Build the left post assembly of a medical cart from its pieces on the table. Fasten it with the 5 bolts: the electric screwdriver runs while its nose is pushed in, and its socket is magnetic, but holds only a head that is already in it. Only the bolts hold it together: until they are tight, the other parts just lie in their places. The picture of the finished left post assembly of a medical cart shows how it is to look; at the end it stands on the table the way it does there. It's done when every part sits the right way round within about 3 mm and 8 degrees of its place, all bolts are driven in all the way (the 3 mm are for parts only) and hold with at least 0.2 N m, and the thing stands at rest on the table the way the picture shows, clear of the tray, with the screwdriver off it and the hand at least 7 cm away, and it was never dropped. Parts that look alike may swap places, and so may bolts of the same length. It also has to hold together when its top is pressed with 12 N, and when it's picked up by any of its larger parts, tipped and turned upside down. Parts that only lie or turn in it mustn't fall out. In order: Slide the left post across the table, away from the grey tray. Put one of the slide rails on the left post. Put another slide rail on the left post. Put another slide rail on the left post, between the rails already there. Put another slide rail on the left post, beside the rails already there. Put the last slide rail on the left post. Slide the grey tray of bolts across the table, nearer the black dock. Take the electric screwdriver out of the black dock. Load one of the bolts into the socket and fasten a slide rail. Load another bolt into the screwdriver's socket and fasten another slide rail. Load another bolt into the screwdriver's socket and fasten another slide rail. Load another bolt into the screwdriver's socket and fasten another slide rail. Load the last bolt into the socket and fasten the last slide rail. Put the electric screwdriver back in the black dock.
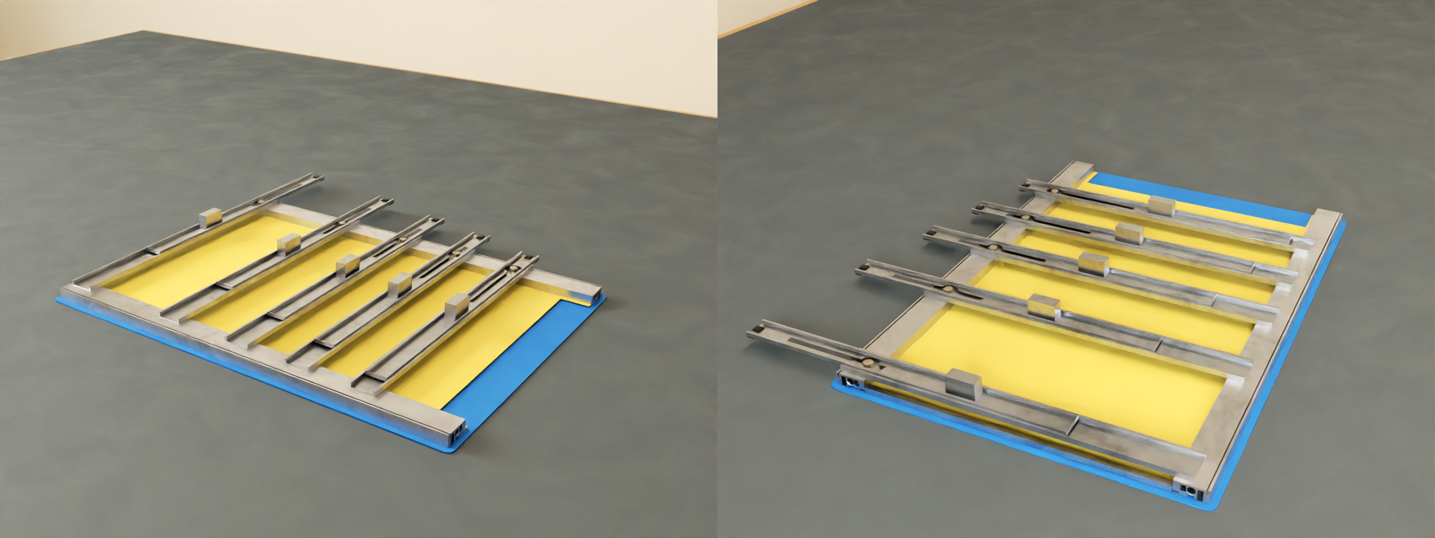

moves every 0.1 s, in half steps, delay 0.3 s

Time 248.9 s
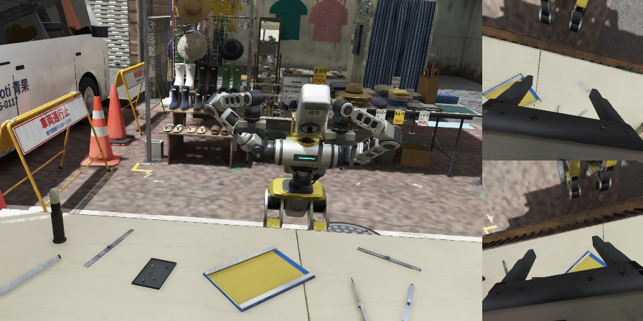C520 R512631651500600501600500495110e473598708 L593631625500600500600500495110e652609651

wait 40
R500498500 L500498500
R500490500 L500490500
R500476500e500476500 L500476500e500476500
R500462500e498458500 L500462500e502458498
R500452500e496446500 L500452500e504448498
R500446500e496442500 L500446500e504442498
R500440500e496434500 L500440500e504436496
R500436500e494428500 L500436500e504432494
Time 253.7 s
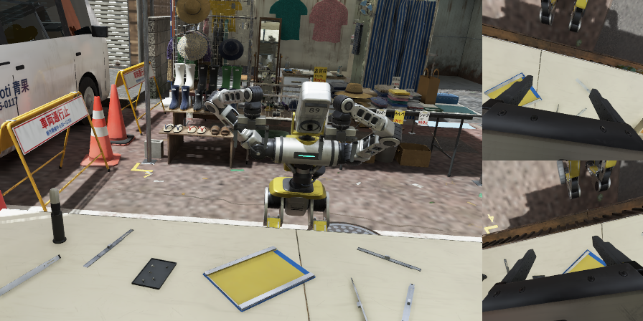C520 R512624651500600501600500495110e473590708 L593624625500600500600500495110e652601651

R500438500e490424498 L500436500e506430490
R500442500e484424497 L498442500e510432486
R500450500e482430497 L498452500e513438482
R500462500e480438497 L500462500e515448480
R500478500e478452497 L500476498e515462480
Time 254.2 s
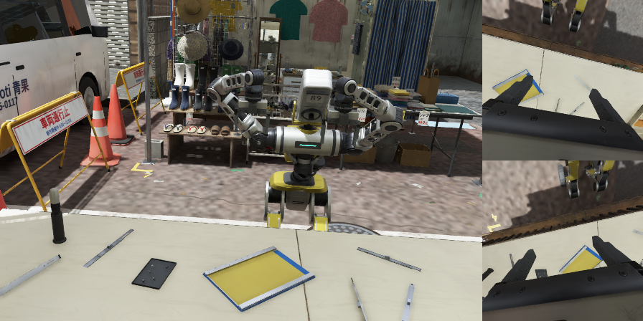C520 R512608651500600501600500495110e475576708 L593607625499600500600501495110e650586653

R500492500e480468497 Le513478482
hold
L500500500
hold
hold
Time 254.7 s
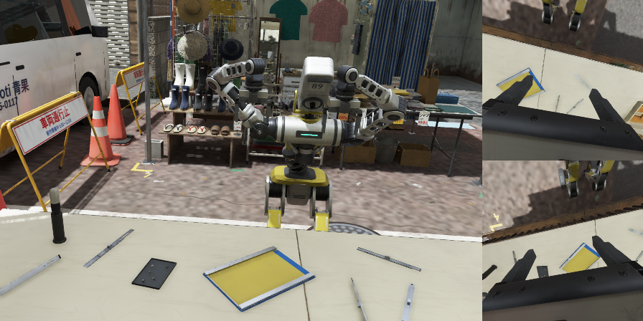C520 R512600651500600501600500495110e473567708 L593600625500600500600500495110e652578651

hold
hold
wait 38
B500500497
R496500504500502500500 L494500500500502500500 B500500491
R490500510500504500500 L486500500500504500500 B500500483
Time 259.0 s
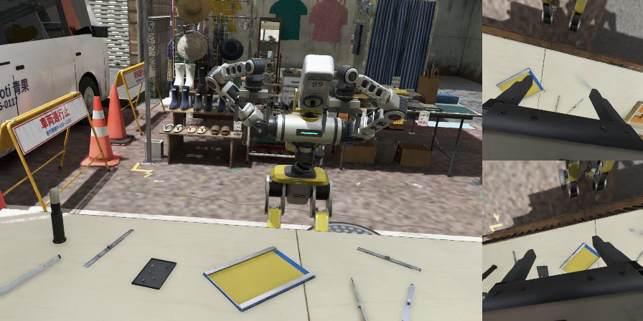C520 R512600651500600501600500495110e473567708 L593600625500600500600500495110e652578651

R486500514500506500500 L480500499500506500500 B501500477
R485500516500506500500 L478500499500506500500 B501500471
R486500514500506500500 L480500497500506500500 B501500464
R485500516500506500500 L480500499500506500500 B501500458
R487500518500504500500 L480500501500504500500 B501500453
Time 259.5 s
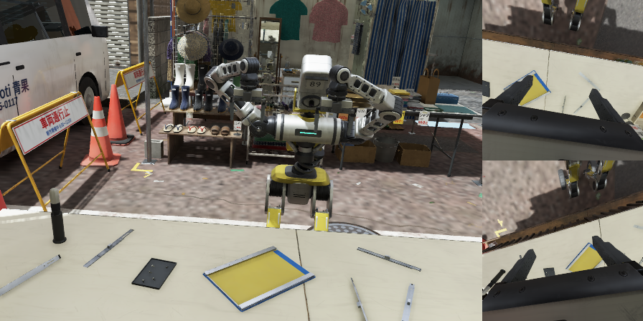C520 R504600658500600501599500484110e470569717 L583600624500600500599500484110e643578645

R489500516500504500500 L482500501500504500500 B501500447
R489498516500506500500 L482500503500506500500 B501500442
R491500516500506500500 L482500503500506500500 B501500437
R494500514500504500500 L484500503498504500500 B501500433
R494500514500504500500 L486500504498504500500 B501500429
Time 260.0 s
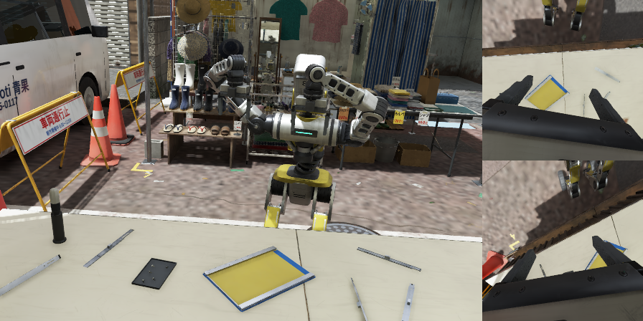C520 R489600680501600501591499459110e469572742 L556600626500600501591501459110e622578635

R496500514500504500500 L488500504500504500500 B502500426
R498500512 L490500506 B502500423
R498500510502502500500 L490500506500502500500 B502500420
R498500510502504500500 L492500506500504502500 B501499418
R500498508 L494500506 B501499417
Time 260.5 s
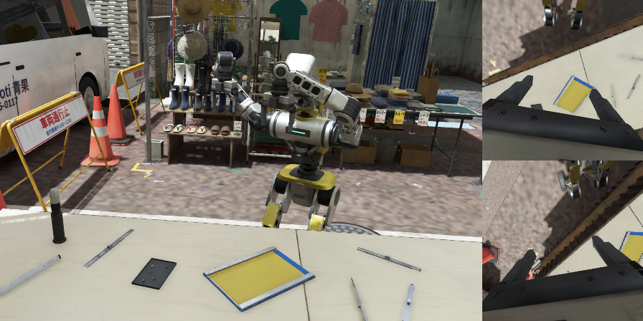C520 R480600707501600500576499435110e477574773 L529600636500600500576500435110e593578628

R500500506 L496500504 B502500416
R502500502 B502500415
B502500416
B501500417
B501500418
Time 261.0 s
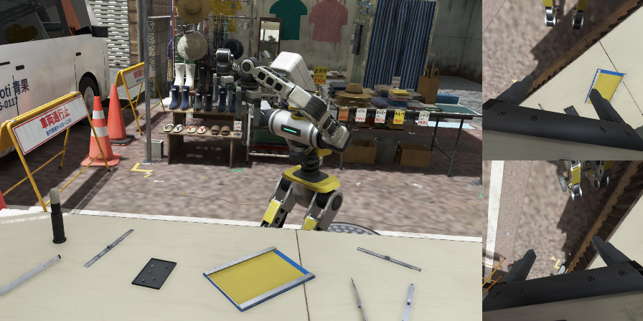C520 R480600743501600500547500412110e497575803 L500600659500600501548501412110e560578629

R500500498 L502500498 B502500420
R498500496 L502500496 B502500423
R496500492 L502500492500498500500 B501500425
R496498492500498500500 L504500492 B501500428
R496498494500496500500 L504500492500498500500 B502500433
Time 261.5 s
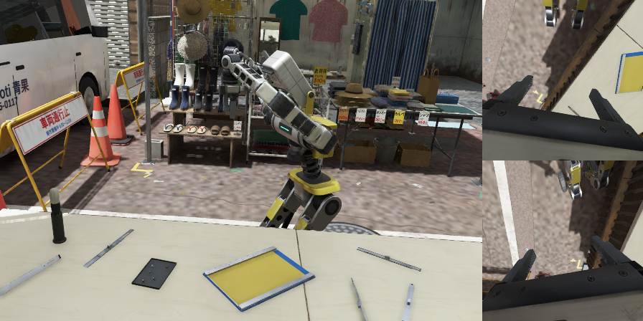C520 R489600769501600500522500402110e525575824 L485600683500600501522501402110e532578638

R492500490500496500500 L502500488500496500500 B502500437
R490500488500496500500 L502500486500496500500 B501500442
R492500490 L504500486500496500500 B501500447
R492500490500496500500 L504500486500496500500 B501500452
R488500488500494500500 L503500484500494500500 B501500457
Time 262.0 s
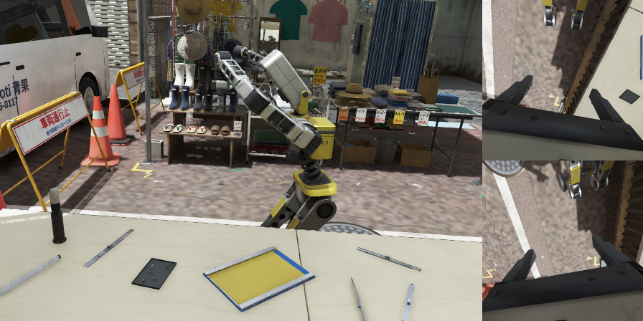C520 R500600787501600500500500400110e550573832 L478600704500600500499500400110e512578650

R488500488 L501500482500494500500 B500500464
R488500486500496500500 L503500480500494500500 B500500470
R486500486500494500500 L503500480500494500500 B501500477
R484500485502494500500 L501500480500496500500 B501500483
R482500485500494500500 L499500480500494500500 B500500490
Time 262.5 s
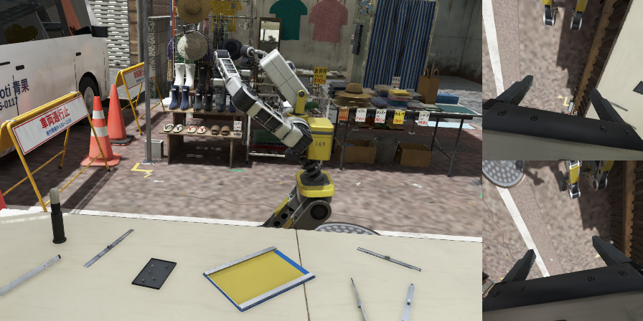C520 R508600795501600499488499401110e564571833 L477600715500600500489500401110e502578656

R484500485500494502500 L501500478500494500500e505496478 B499500494
R492500492 L502500486 B491500488
R504500504500502500500 L500498506500502500500 B479500471
R525500521500508500500 L505498532500508500500 B467501454
R539498531500510502500 L508496546500512500500 B459502443
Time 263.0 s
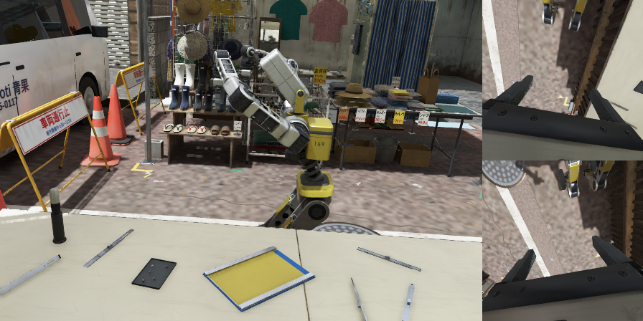C520 R508600795501600500488500401110e567568831 L477600715500600500489500401110e501578655

R535498525500510500500 L507500540500510500500 B456502440
R520498513 L503500522500506502500 B460502445
R500500498 L498500498500500502500 B470502458
R477500485500494500500 L489502476500494500500 B483501475
R457500476500488500500 L484502455500488498500 B492500496
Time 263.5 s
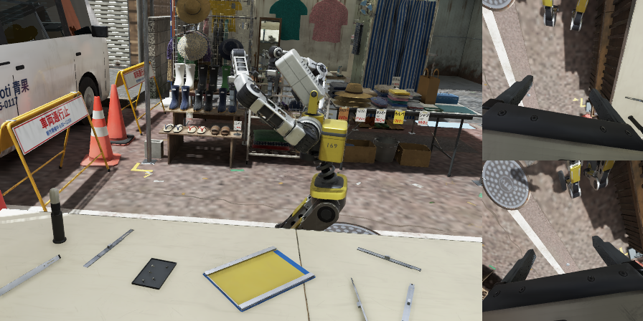C520 R552600808501600499462500407110e615572830 L501600740500600500462500407110e510578676

R447502474500484498500 L482502445500484498500 B489500517
R445500468500484500500 L488500438502482500500e498502438 B476499536
R453498460500484500500 L498498434502484500500 B463498551
R465496463500484502500 L504496442500486500500e508498446 B456498559
R471500475500488502500 L501498460500490500500 B456498559
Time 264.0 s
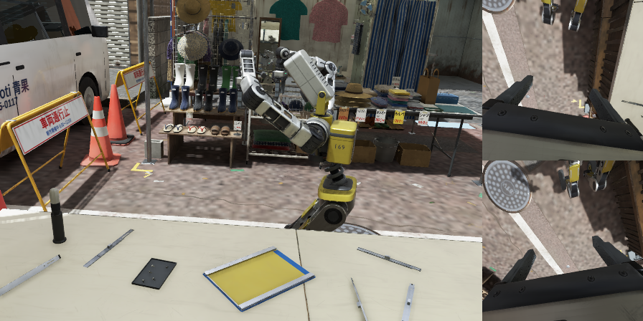C520 R549601795501600499476500403110e615567823 L508601720500600501477501403110e519579661

R486502490 B461498551
R504502506500502500500 L500500510498502500500 B472499537
R517500527500508500500 L495500534498508500500 B486500519
R523502539500512500500 L488502548498512500500
R525502537500512500500 L488504548500512498500
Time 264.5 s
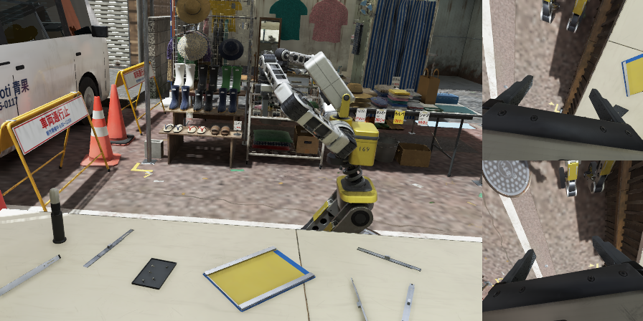C520 R552600775501600500500500400110e609564814 L530600692500600501500501400110e554578633

R521500525500510500500 L495500534500508500500
R514500510 L500498514500504500500
hold
R500500500
L500502500
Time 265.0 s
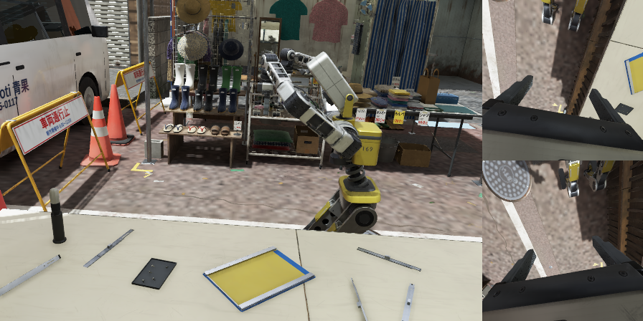C520 R557600782501600500492500400110e615567819 L529600701500600500492500400110e553578641

hold
L500500500
hold
L500500500
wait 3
L498506498500496500490
L494514492500490500500e504500488
L489528482500478500490e511496476
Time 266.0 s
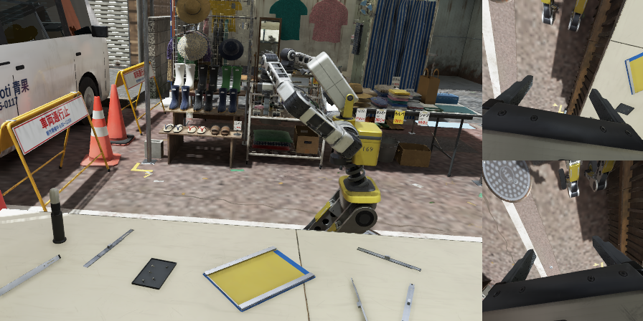C520 R557600781501600500492500400110e615567819 L529600701500600500492500400110e553578641

L483540473500466500500e517492467
L475552463500454500490e515498461
L467564457500444500500
L464572453500438500490
L464578453500436500500
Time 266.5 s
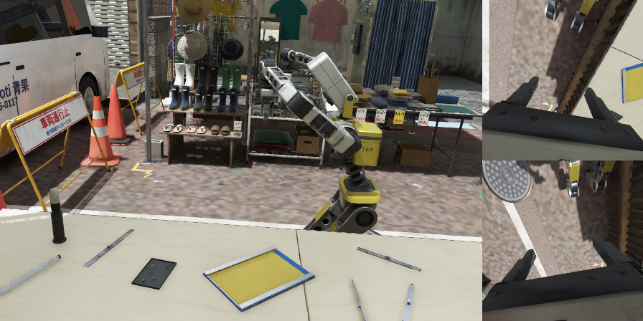C520 R557600781501600500492500400110e615567819 L525609695500600500518500402080e556577634

L464578451500436500500e503526460
L464574447500436500500
L468572445500436500500
L470572445500436502500
L474570443500438502500
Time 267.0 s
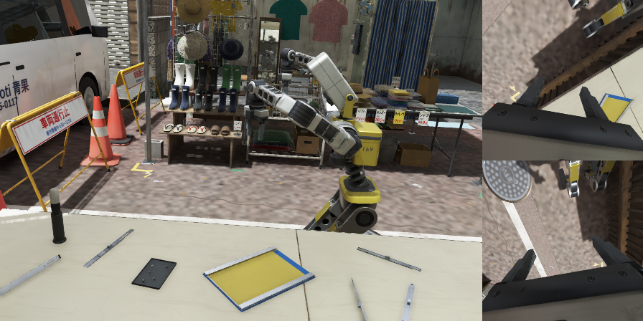C520 R557600782501600500492500400110e615567819 L514632680501600500575499434070e556585623

L474570439500438500500e509524466
L476566433500436500500
L477558427500436500500
L479552421500436500500
L481550419500436500500
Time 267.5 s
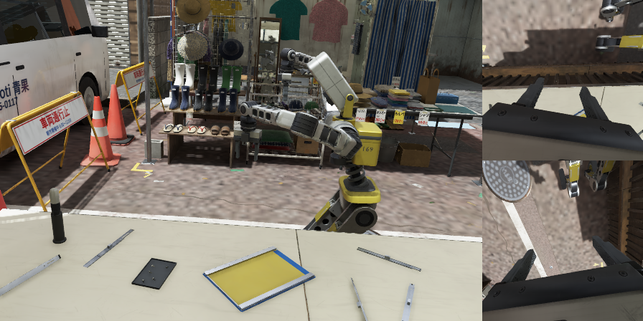C520 R557600781501600500492500400110e615567819 L508649665501600501598499482070e558592613

L481550419500436502500
L481548419500436502500e517518475
L483548417500438500500
L487546415500438500500e515534473
L491544414498436500500
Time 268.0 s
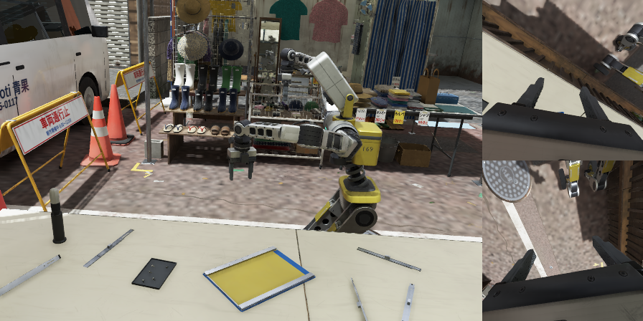C520 R557600781501600500492500400110e615567819 L502663643500600501591499542070e563599605

L493540414498436500500
L499534412500438500500
L507528408500438500500
L507524404498436502500e527530475
L503522404498436500500
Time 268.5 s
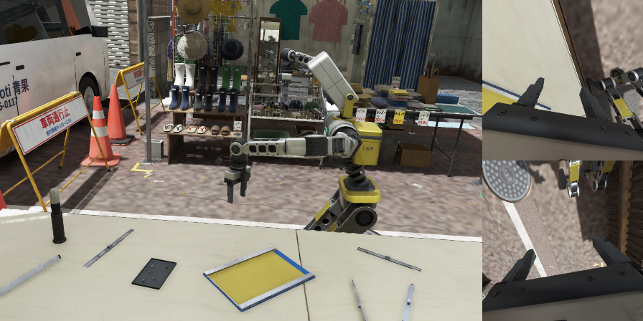C520 R557600782501600500492500400110e615567819 L501675617500600501546499589070e568607598

L501520404500436500500
L505514402500438500500
L513510402500438500500
L519506405498438500500
L521504411498442500500
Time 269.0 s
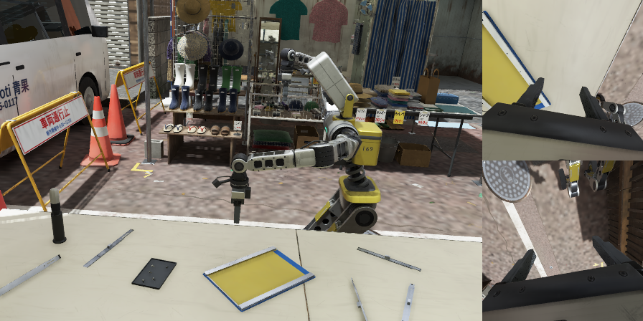C520 R557600781501600500492500400110e615567819 L502680593500600501493499600070e573613594

L519502425500448500500
L514502440500460500500
L509502458498474500500
L505500476498486500500
L500500490
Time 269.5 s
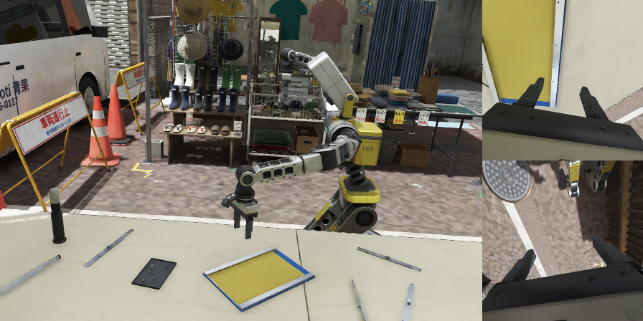C520 R557600781501600500492500400110e615567819 L507681571500600501445499583070e575615592

hold
hold
hold
hold
hold
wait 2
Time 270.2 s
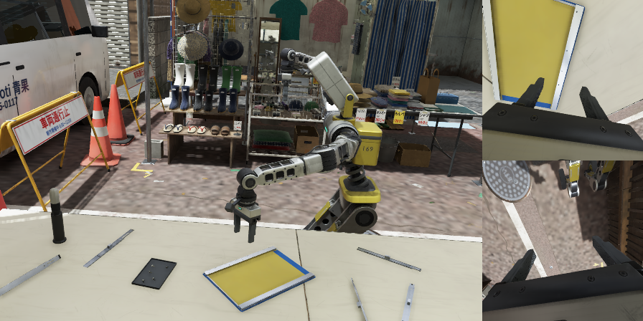C520 R557600781501600500492500400110e615567819 L507682567500600500440500580070e574616593

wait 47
L500504500500500500476
L502512500
L502526502
L502544500
L502558500
L502564502
L500560504
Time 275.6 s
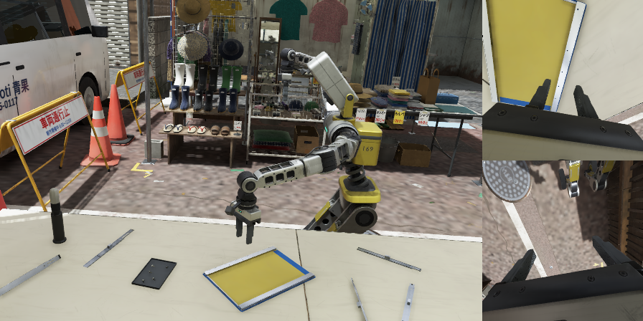C520 R557600781501600500492500400110e615567819 L508687568500600500440500580046e574618593

L500552502e488514508
L500540500
L498526500
L500518498
L500514498
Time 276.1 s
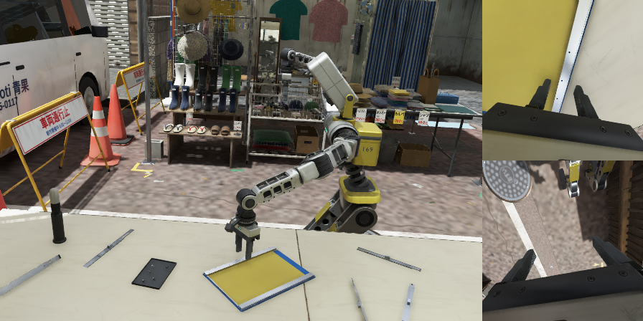C520 R557600782501600500492500400110e615568818 L508702568500600500440500580046e570623595

hold
hold
L500500500
hold
hold
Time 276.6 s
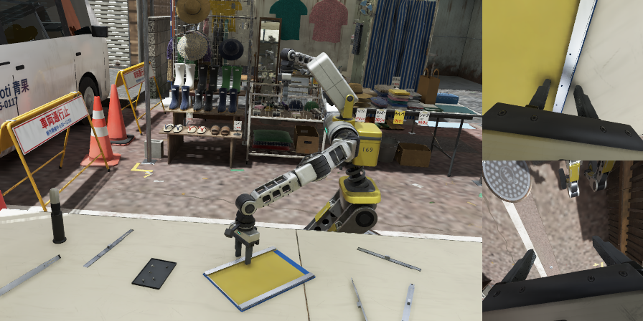C520 R557600781501600500492500400110e615568818 L508705568500600500440500580046e569625596

hold
L500502500
L500504500
L500506500
L500508500
L500508500
L500510500
L500502500
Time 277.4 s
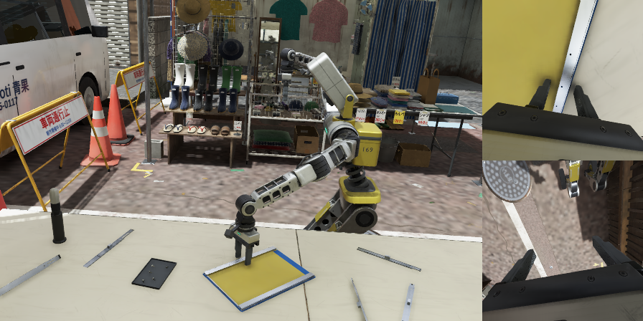C520 R557600781501600500492500400110e615568818 L508706568500600500440500580046e569625596

hold
hold
hold
hold
hold
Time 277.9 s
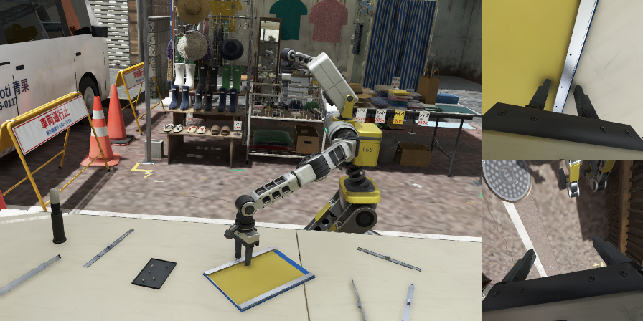C520 R557600782501600500492500400110e615568818 L508706568500600500440500580046e569625596

hold
L500502500500500500460
L500502500500500502460
L500502502500500502460
L504502498500500498491
L502502498500500500491
L502502498500500500490
hold
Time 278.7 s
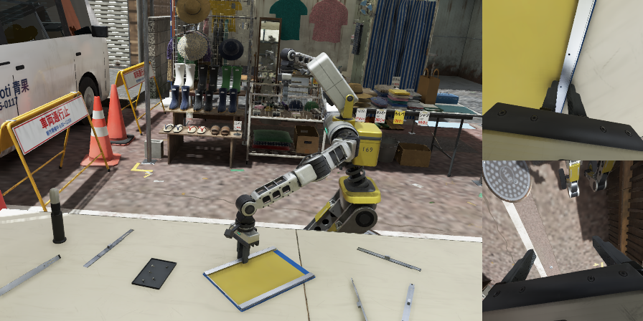C520 R557600782501600500492500400110e615568818 L508706568499600500440500580019e569625596

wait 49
L502500498502500500500
L504496500
L506492502504500502500
L508486508506502504500
L513484520506506502500
L519486535506512502500
L523490543504514502500
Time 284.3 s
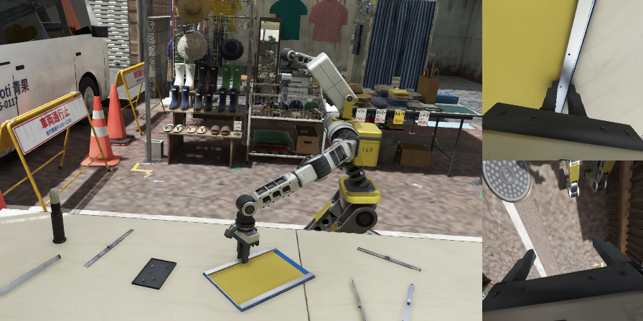C520 R557600781501600500492500400110e615568818 L508705569498600501441498581019e571624594

L528494549502516500500
L530498553502516500500
L528500553502516500500
L528500553504518500500
L532498553504518500500
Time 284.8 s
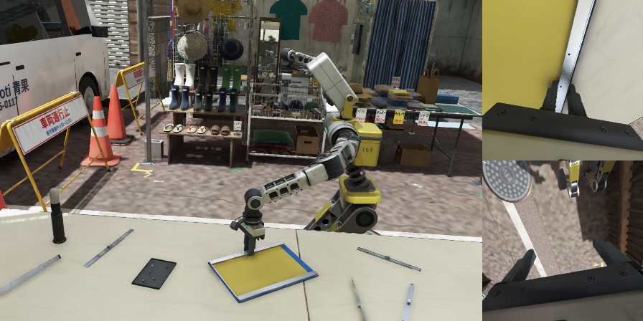C520 R557600781501600500492500400110e615568818 L516704581498600502454497589019e582621588

L534496555504518500500
L534496555504518500500
L534498555504518498500
L534500553502518498500
L536500553502518498500
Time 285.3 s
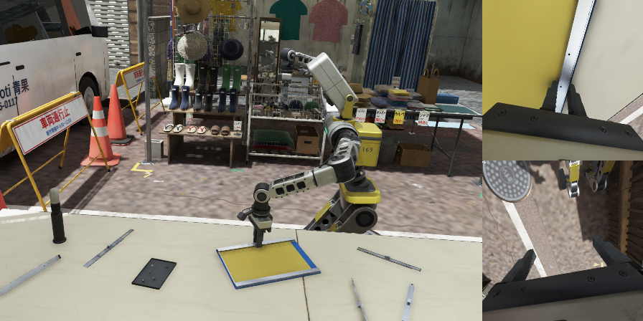C520 R557600781501600500492500400110e615568818 L524704596498600503471497596019e591621585

L536500553504518500500
L534500551504520500500
L532500551504520500500
L534498551502518498500
L534498551502518498500
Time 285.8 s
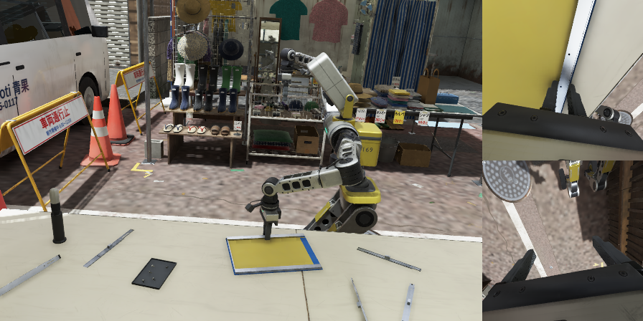C520 R557600781501600500492500400110e615568818 L533704608499600503487497599019e596622584

L531502541500516500500
L523506529500514500500
L515508519500508498500
L510508512500504498500
L506506508500502500500
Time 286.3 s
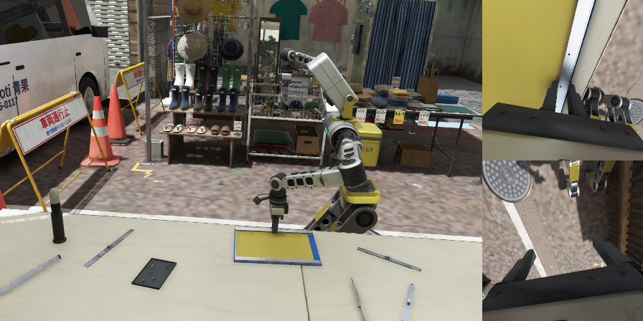C520 R557600781501600500492500400110e615568818 L541704620499600502502498600019e598623583

L502502502500502500500
L500500502
hold
hold
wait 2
L500500500
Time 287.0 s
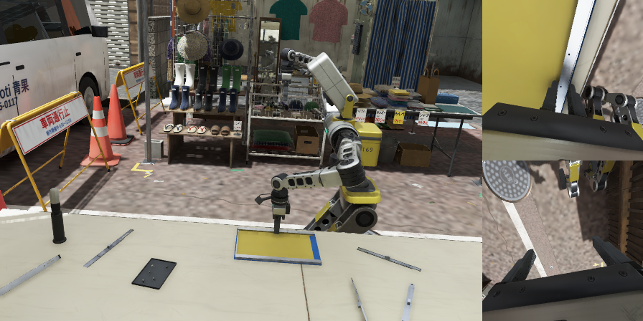C520 R557600781501600500492500400110e615568818 L542706621500600500505500600019e597623584

L500504500
L500506500
L500508500
L500498500500500500500
hold
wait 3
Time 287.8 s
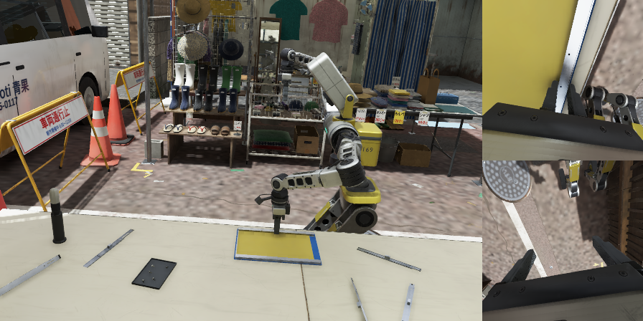C520 R557600781501600500492500400110e615568818 L542706621500600499505501600019e597623584

hold
hold
L500500500502500500525
hold
hold
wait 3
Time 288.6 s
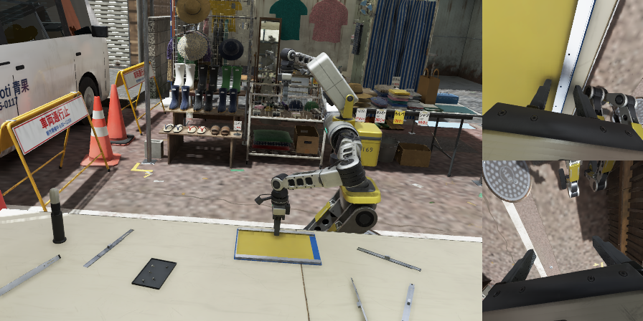C520 R557600781501600500492500400110e615568818 L542706621500600500505500600044e597623584

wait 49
R498500496496500502500
R494502492492502506500
R492502490490502508500
R492500486488502510500
R491500482484504511500e501520520
R487498480480506513500
R485496475475506515500
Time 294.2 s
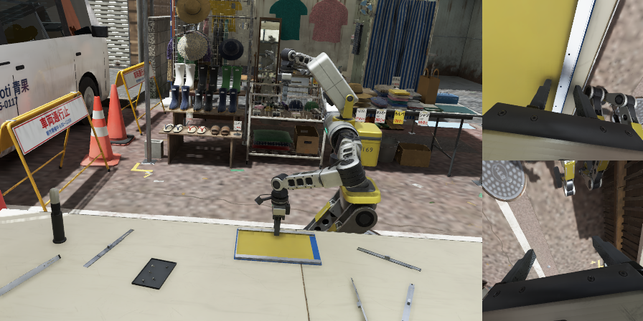C520 R556601780497600494491494401110e616569820 L542706621500600500505500600044e597623584

R485492471469506517500e505532526
R487486468465508519500
R487480468461510519500e507542530
R487472466459510519500 L500500500
R489464466453510518500e507550532
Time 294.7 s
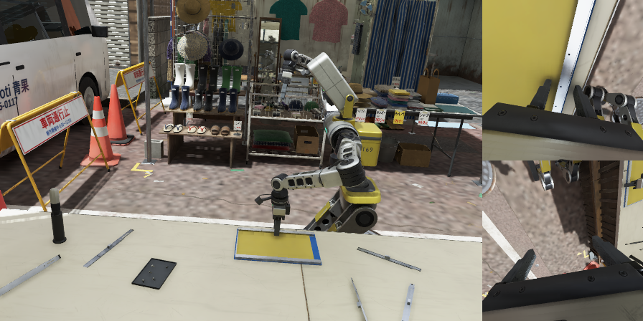C520 R552599772480593469488466407110e617577827 L542706621500600500505500600044e597623584

R493454466449510520500
R499444472445512520500e511564530
R505432476439512518500
R509424484435510518500
R516414495431510518500
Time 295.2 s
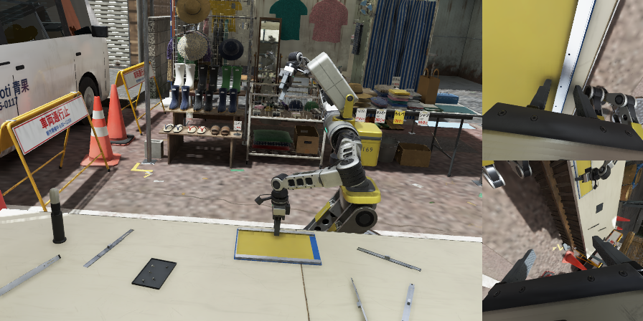C520 R550590764462570439489431428110e620591835 L542706621500600500505500600044e597623584

R526406509427508515500
R527408529425508513500
R514432555428508503500
R487470576432508492500
R465504585437504484500
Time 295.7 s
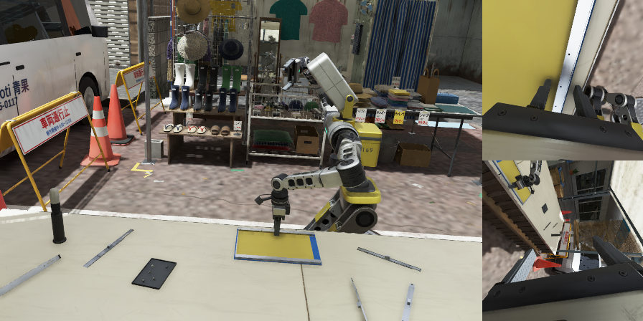C520 R554567762448514416497401485110e624612841 L542706621499600500505500600044e597623583

R455522580439500480500e492594492
R452530568439494478500e480594485
R448536552439490478500e469592479
R445542536441484478500e459590471
R443542516443478478500e451586464
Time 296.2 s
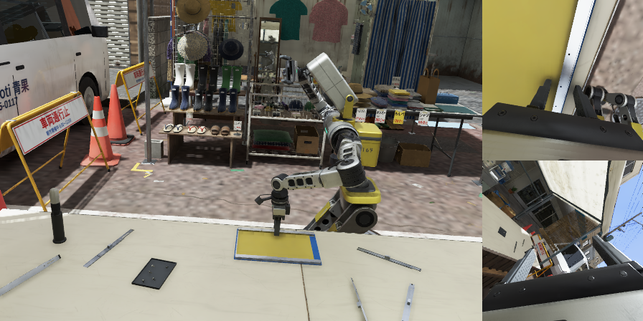C520 R548563783443470424485412546110e622638840 L542706621499600500505500600044e597623584

R442542492451474478500
R445546464467470481500
R452546442483468483500
R456546430490468486500e453512484
R461544425492468488500e456504486
